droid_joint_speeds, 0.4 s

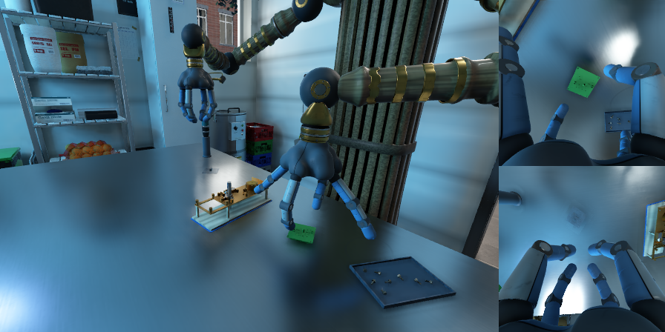R joints 72 62 -95 118 63 -99 7, 561 -335 239, 0 0 -100, 78 62 0, 40, tips 0 -29 179, 30 0 179, 0 30 179, -30 1 179. L joints 63 53 -110 108 49 -84 66, 549 208 66, 1 -3 -100, -98 -20 -1, 104, tips 0 68 179, 142 0 161, 0 -55 179, -146 0 157. Torso joints 471. Base. Camera 945 519 345, -57 -76 -32, -80 60 1

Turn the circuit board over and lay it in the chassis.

[0.00, 0.00, 0.00, 0.00, 0.00, 0.00, 0.00, 0.79, 0.000, 0.000, 0.000, 0.000, 0.000, 0.000, 0.000, 0.000, 0.000, 0.000, 0.000, 0.000, 0.10, -0.18, 0.05, -0.03, -0.13, -0.06, 0.56, 0.56, 0.000, -0.022, -0.002, -0.004, 0.000, 0.004, 0.000, 0.024, -0.005, 0.002, 0.000, 0.002, 0.002, 0.000, 0.000, 0.000]
